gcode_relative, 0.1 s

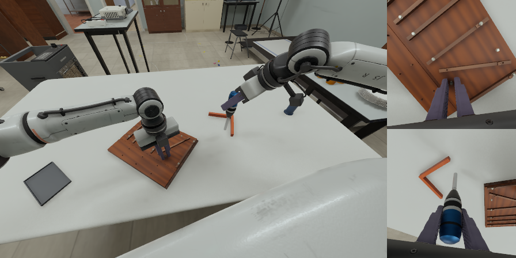R 460 -285 182, 51 18 -84, -33 95 0, 37. L 418 -6 35, 0 1 -100, 22 -98 -1, 14. Base. Head -20 50. Camera 142 -26 497, 60 -22 -77, -34 -94 0

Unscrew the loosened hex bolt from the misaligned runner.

T1 G91 G1 X0.0 Y0.0 Z0.0 A0.0 B0.0 C0.0 S27.4
T2 G91 G1 X0.0 Y0.0 Z0.0 A0.1 B0.1 C-11.9 S14.0
